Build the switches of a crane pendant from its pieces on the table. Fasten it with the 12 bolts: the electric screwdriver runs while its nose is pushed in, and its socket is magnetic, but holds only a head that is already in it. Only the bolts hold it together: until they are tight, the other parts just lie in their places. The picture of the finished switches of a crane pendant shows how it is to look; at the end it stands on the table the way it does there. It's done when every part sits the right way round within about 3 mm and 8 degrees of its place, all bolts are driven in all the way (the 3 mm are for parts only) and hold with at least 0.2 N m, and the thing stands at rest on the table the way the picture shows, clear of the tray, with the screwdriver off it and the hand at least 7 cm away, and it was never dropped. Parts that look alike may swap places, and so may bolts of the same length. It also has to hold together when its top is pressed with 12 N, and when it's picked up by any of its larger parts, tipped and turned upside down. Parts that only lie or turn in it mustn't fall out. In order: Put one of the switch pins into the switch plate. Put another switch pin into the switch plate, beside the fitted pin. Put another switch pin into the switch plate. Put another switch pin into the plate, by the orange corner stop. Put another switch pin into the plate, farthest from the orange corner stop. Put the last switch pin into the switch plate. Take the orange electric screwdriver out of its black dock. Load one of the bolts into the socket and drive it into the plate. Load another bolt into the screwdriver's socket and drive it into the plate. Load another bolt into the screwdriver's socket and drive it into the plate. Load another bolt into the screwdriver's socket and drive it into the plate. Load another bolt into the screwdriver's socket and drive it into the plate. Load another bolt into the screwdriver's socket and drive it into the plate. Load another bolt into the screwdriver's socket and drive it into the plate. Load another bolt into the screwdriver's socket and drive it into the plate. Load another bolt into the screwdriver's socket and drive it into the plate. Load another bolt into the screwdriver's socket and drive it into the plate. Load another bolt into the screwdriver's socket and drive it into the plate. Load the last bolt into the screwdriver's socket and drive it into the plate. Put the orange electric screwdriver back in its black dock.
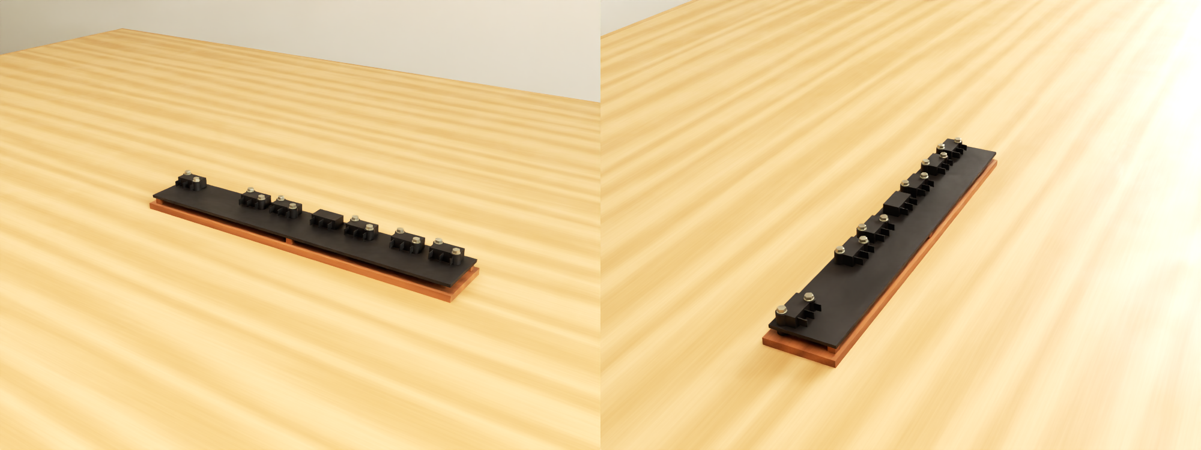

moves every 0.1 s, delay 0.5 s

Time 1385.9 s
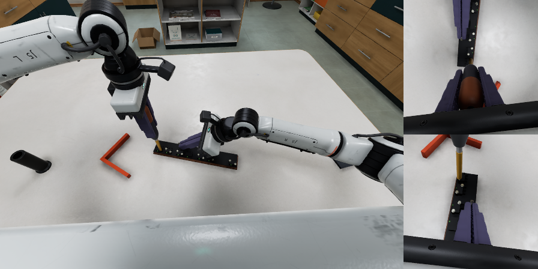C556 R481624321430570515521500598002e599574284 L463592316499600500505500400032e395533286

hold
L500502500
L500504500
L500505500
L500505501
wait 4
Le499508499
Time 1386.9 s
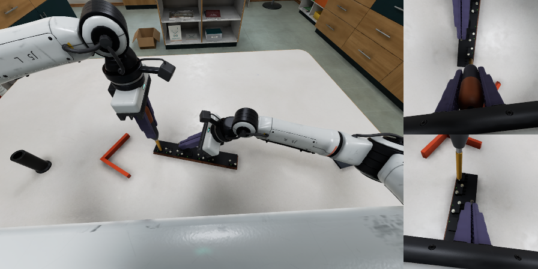C556 R481624321430570515521500598002e599574284 L463593316499600500505500400032e395533287

L500505500
hold
hold
L499505500
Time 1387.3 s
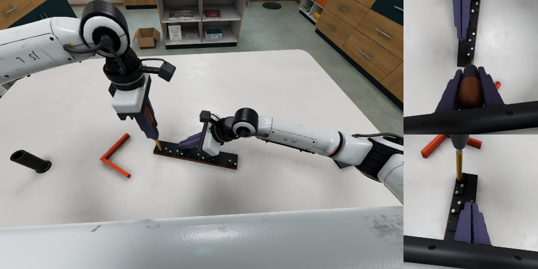C556 R481624321430570515521500598002e598574284 L463593316499600500505500400032e395533287

hold
hold
L500505500
hold
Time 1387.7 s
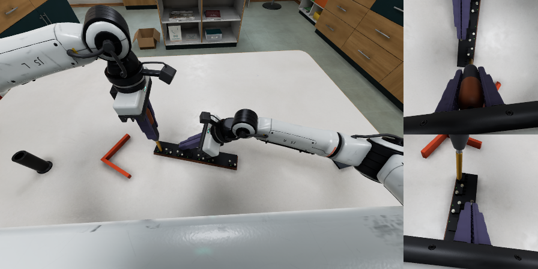C556 R479627317430570515521500598002e595576279 L460596312499600500504500400032e392538283

hold
L500506501
hold
hold
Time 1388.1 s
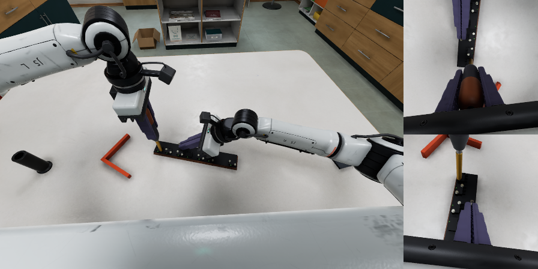C556 R478626317430570515522500598002e595576279 L460596312499600500504500400032e392538283

hold
L499505500
hold
L500506500
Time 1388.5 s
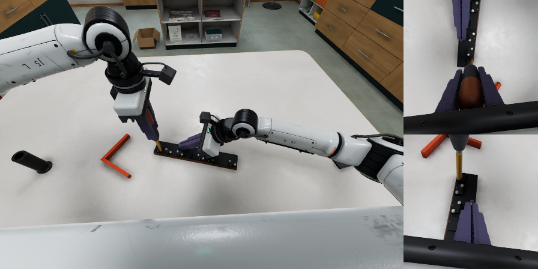C556 R478626317430570515522500598002e595576279 L460596312499600500504500400032e392538283

hold
hold
hold
hold
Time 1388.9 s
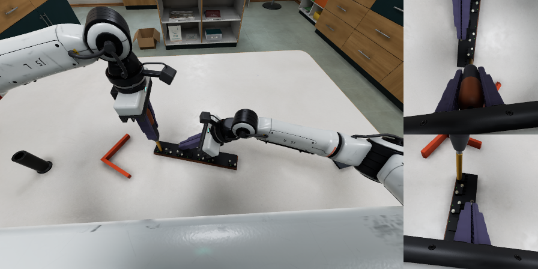C556 R478626318430570515522500598002e595576280 L460596312499600500504500400032e392538283

hold
hold
L499506500
hold
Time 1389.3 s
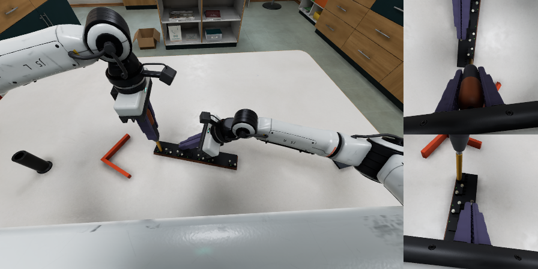C556 R478626318430570515522500598002e595576280 L460597312499600500504500400032e392538283

hold
hold
hold
L500506500
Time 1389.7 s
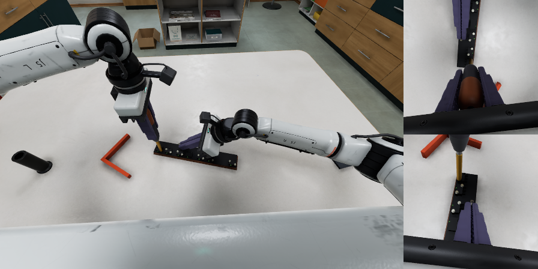C556 R478626317430570515522500598002e595576280 L460597312499600500504500400032e392538283

hold
hold
hold
hold
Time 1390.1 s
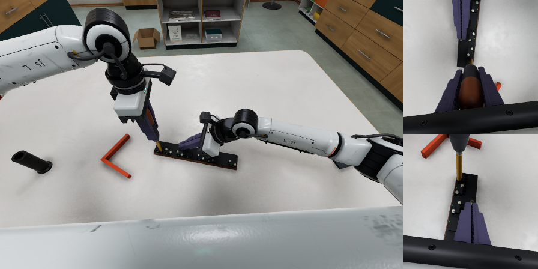C556 R478626317430570515522500598002e595576280 L460597312499600500504500400032e392538283

L500506500
hold
hold
hold
